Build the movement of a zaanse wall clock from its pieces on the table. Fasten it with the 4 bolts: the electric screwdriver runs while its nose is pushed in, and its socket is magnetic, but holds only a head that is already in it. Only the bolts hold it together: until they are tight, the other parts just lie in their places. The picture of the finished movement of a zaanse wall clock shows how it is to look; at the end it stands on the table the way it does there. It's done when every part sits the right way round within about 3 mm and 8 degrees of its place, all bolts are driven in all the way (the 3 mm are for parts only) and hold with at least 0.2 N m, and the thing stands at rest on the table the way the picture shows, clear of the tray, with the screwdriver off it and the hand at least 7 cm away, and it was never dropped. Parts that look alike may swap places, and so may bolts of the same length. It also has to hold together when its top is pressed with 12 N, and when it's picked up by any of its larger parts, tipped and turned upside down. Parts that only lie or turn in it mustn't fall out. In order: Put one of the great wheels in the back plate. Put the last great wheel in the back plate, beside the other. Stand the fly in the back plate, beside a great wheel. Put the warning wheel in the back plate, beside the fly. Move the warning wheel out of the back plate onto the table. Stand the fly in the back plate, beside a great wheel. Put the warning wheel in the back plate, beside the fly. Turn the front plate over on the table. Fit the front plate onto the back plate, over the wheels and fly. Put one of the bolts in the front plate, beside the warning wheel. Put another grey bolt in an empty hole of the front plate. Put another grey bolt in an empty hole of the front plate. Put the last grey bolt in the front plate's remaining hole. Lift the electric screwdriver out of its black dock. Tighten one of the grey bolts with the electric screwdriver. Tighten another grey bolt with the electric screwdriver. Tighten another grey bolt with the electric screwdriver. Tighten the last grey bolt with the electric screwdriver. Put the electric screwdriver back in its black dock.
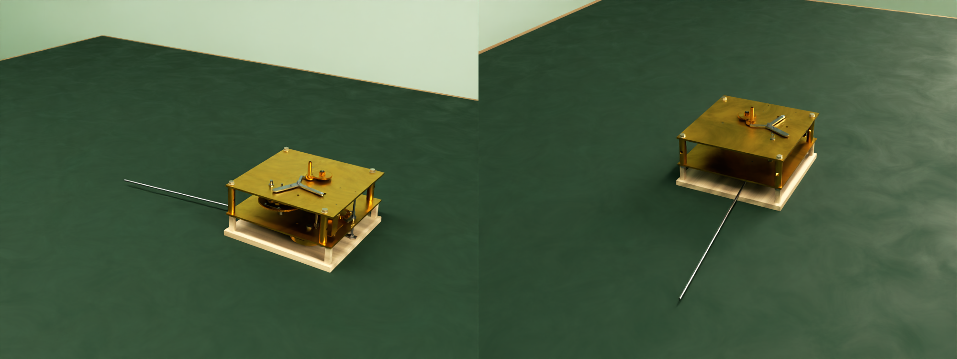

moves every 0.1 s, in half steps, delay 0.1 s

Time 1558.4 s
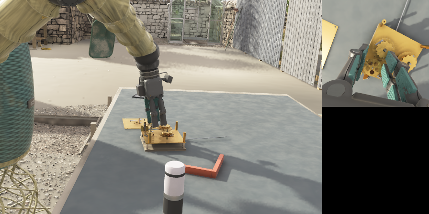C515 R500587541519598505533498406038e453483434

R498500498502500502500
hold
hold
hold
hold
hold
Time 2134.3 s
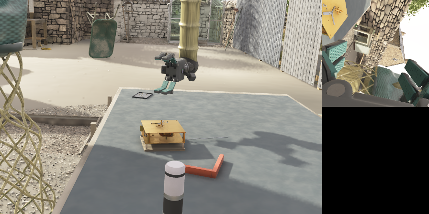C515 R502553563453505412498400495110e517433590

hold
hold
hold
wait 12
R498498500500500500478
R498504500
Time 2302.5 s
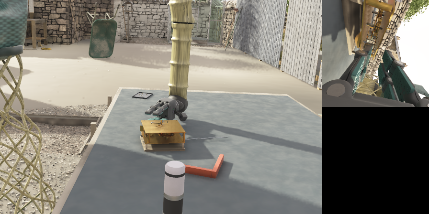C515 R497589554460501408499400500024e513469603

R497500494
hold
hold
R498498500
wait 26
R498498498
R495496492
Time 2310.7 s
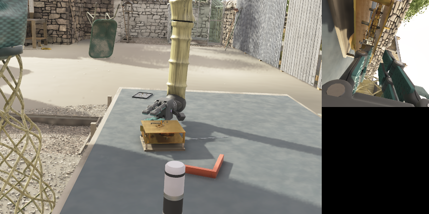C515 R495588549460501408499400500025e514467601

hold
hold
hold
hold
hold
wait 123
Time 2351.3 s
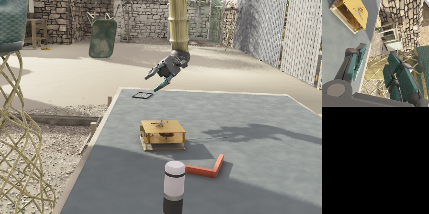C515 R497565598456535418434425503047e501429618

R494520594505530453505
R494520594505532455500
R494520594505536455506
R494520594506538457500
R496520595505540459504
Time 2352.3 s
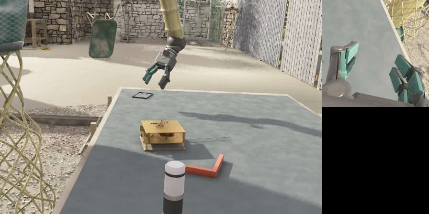C515 R494576651456576452419491558077e482425637

R497520593506550472506
R497520593507550477500
R495518592508552479504
R494518594507554481500
R492518593508554486504
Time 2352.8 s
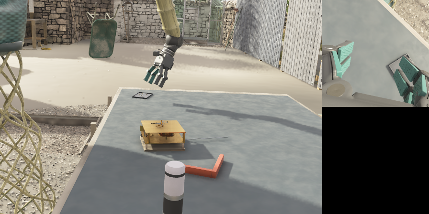C515 R493582677459588476455503589095e475428643

R494518583508548490500
R497514570507540492500
R498510549506530496500
R499506532503518497500
R499504513503510499500
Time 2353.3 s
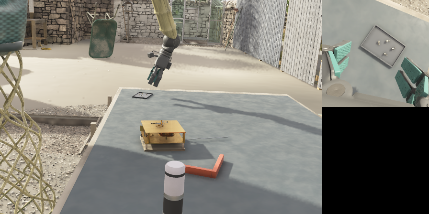C515 R492586699462593498497501600099e472433647

R501500503503502499504
hold
R498498499500500500500
R498500499500500500497
hold
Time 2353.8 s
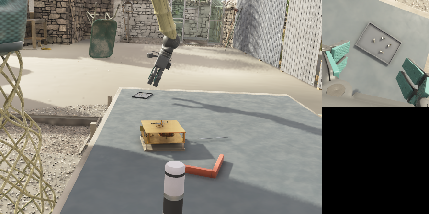C515 R492586700463593499499500600103e472433647

hold
hold
hold
hold
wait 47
R503500497500502500500 B500500494
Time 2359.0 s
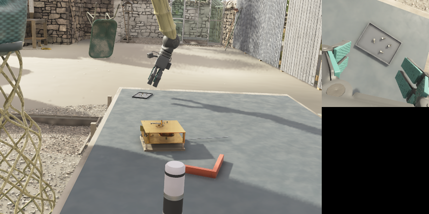C515 R492586700463593499499500600100e472433647

R518500481500504500500 B500500481
R540498455500508500500 B500500464
R557498435502512501500 B500500450
R559500426502512501500 B500500441
R542500437499510502500 B500500436
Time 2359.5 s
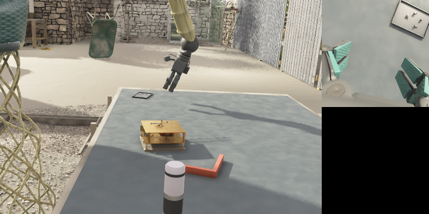C515 R518586669464593507518500598100e487431627

R524498458500506500500 B500500436
B500500442
R493498511 B500500452
R481498541498494500500 B500500465
R471500569498490500500 B500500482
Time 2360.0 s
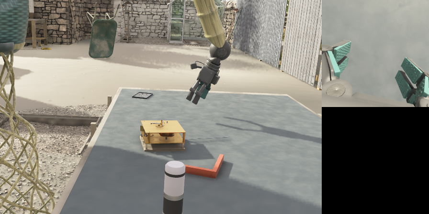C515 R542586623466593516542500591100e505430586

R464500587498488500500
R465498584500488500500
R473498558500492500500
R486500528500496498500
R496500508
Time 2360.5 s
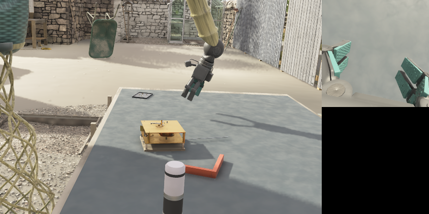C515 R536586637465593512535501594100e499433593

R498498504
R498498504
hold
hold
hold
hold
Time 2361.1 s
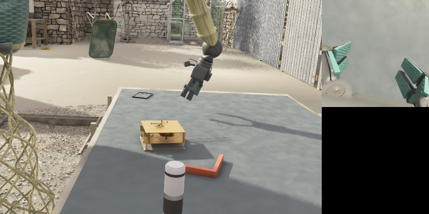C515 R535586639465593513534500594100e498433595

hold
hold
hold
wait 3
E508500
E531500
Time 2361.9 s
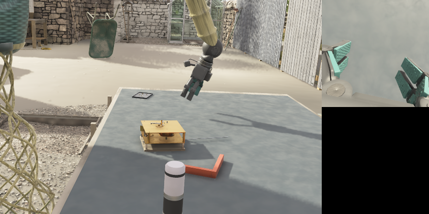C515 R535586639465593513534500594100e498433595

E564500
E597500
E619500
E627500
E618500
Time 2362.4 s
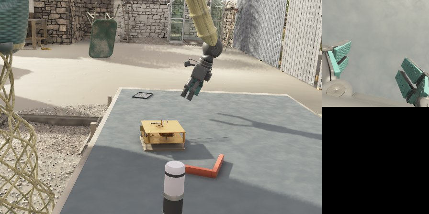C515 R535586639465593513534500594100e498433595

E595500
E559500
hold
hold
hold
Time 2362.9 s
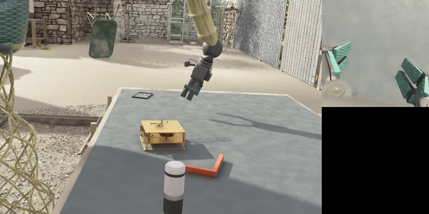C515 R535586639465593513534500594100e498433595

hold
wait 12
R498500501500500500503
R494500508504494499500
R486500515507486499489
R477500525514476498500
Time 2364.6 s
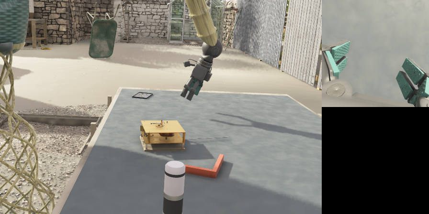C515 R535586639465593513533499594103e499433594

R469500537521466497483
R464502547527456495500
R459504554532450491494
R455504558535448491500
R453500559536448490493
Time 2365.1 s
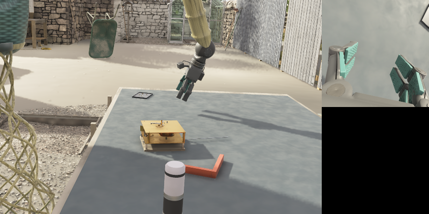C515 R526587650463591520497477597075e501434591

R453500559535448488500
R450502559535448488494
R452504558536448487500
R453504559537450484493
R455504558537452484500
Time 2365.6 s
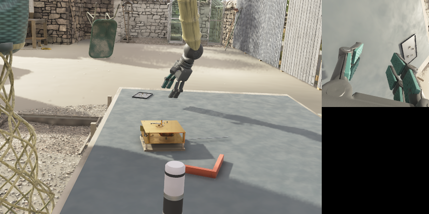C515 R513588667460587530448452571060e505440586

R452502558537452484493
R452504558537452481500
R452504558538452480494
R452504558538452480500
R453504556538454477493
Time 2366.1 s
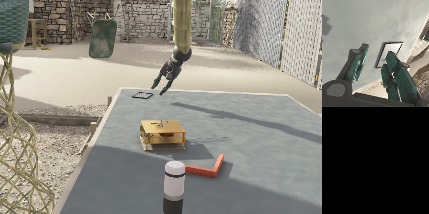C515 R500589683458581540417448519035e508451583

R453504556538456477500
R453504556540456476494
R453504556539456474500
R453506556537458473495
R458504552534462476500
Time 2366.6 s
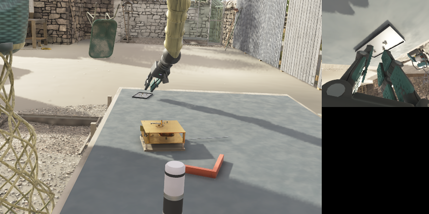C515 R487590699456575550411471465020e508465582

R464502544530468479500
R474502531524478485500
R482502519515486490500
R492500509509494495500
R497500503504498499503
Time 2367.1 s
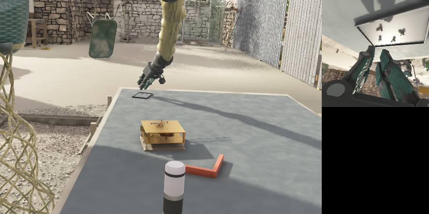C515 R479591709455570555422499438014e506476583

R499502498500500500503
R500500500500502500497
hold
hold
hold
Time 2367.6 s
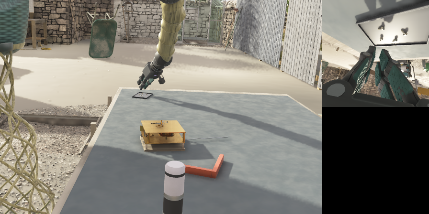C515 R479591710455569557422500438012e506477583

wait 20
R499502498
R499506498500498500503
R500512500500498500503
R500516500500500500495
R499516498
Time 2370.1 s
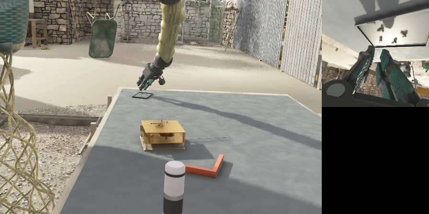C515 R479592710455569556422500437015e506478583

R499514498
R499510498
R500506500
hold
hold
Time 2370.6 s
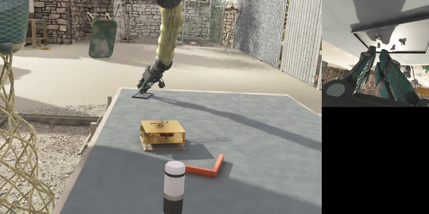C515 R479596709455569556422500437011e505481583

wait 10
R500502500
hold
R500502500
R498502501
R497502500
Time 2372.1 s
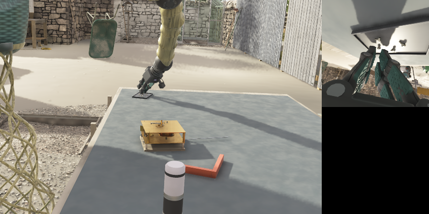C515 R479596709455569556422500437011e505481583

R499502498
R500502500
R500502500
R500502500
R500504500
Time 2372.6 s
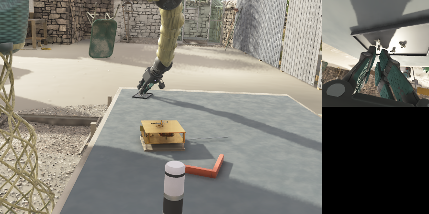C515 R479597709455569556422500437011e505482583

hold
R500500500
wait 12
R497500500
hold
R498502501
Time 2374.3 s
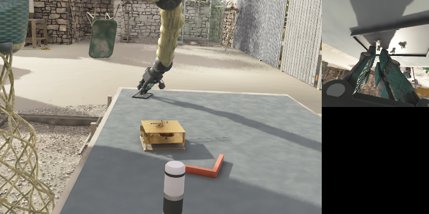C515 R479597709455569556422500437011e505482583

hold
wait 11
R497500503499500498500
hold
hold
hold
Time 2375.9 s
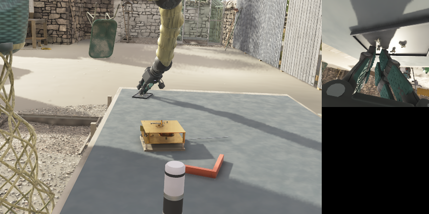C515 R478597710455570556422500437011e504481584

hold
hold
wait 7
R498500501500500500495
R498500501500500500495
R500500500500500500493
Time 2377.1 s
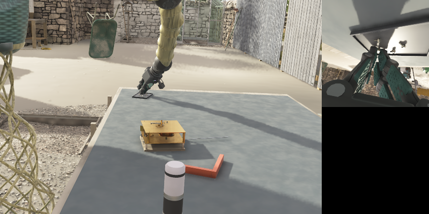C515 R478597710455570556422500437006e504481584

hold
hold
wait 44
R498496501
R498488501
R499478498
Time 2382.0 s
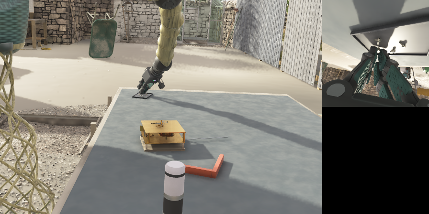C515 R478597710455570556422500437006e504481584

R499472498
R500468500
R498468501
R500474500
R499484498
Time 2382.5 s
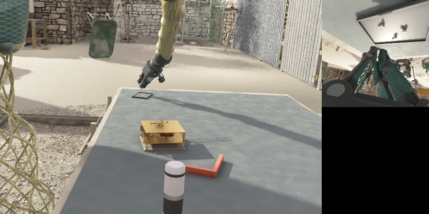C515 R478589710455570556422500437006e506475583

R500492500
hold
hold
hold
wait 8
Re502510493
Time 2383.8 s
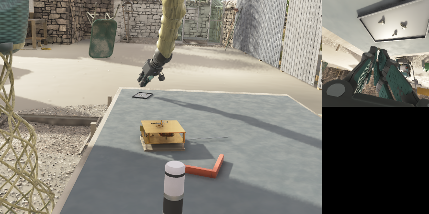C515 R478587710455570556422500437006e506473583

Re506522482
Re506530476
Re506536476
R498498501e505536475
Re505540475
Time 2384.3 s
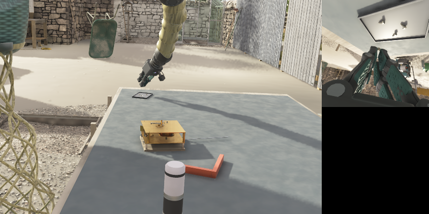C515 R478587710455570556422500437006e508481577

Re502540475
Re500542476
Re499542477
hold
hold
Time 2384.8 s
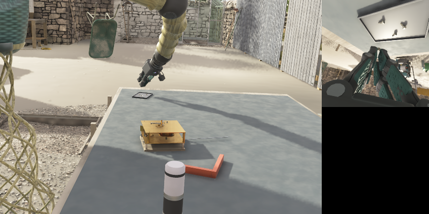C515 R478587709455570556422500437006e508490571

hold
hold
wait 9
E488500
E462500
E428500
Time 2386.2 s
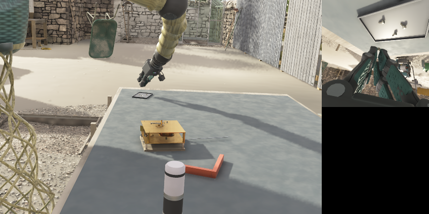C515 R478587710455570556422500437006e508490571

E396500
E374500
E366500
E372500
E392500
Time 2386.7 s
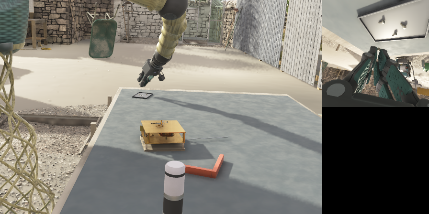C515 R478587710455570556422500437006e508490571

E424500
hold
hold
hold
hold
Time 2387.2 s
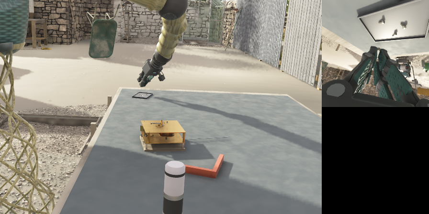C515 R478587710455570556422500437006e508490571

hold
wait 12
R501500494498500500500
R502498482496500498500e507490491
R503496468492502497500
R503494447485502495500
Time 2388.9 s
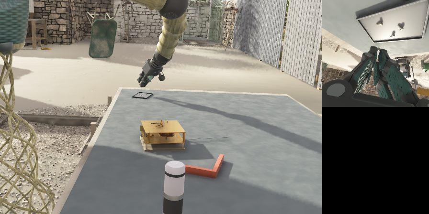C515 R478587708455571555422499437006e509489570

R503492427481502496500
R505490413477504494500
R506490405475504495500e522414476
R506490403473504493500
R506490401473504493500e512414483
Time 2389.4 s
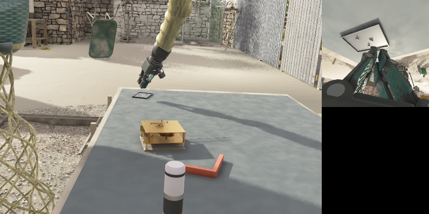C515 R480585687461581544419493441006e515470564

R506488401473506493500
R506488401473506493500
R506488401473504491500e499422490
R506490401475504491500
R504490401475506491500
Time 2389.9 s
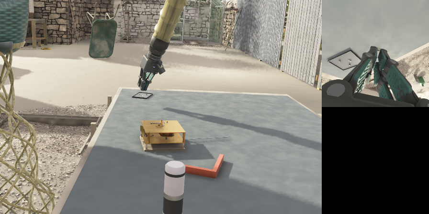C515 R481582660470592526415487448006e517447560

R504488403473506491500
R504492401473506491500e490438503
R506492401475506491500
R508492401475506489500
R506492399475506489500e483444508
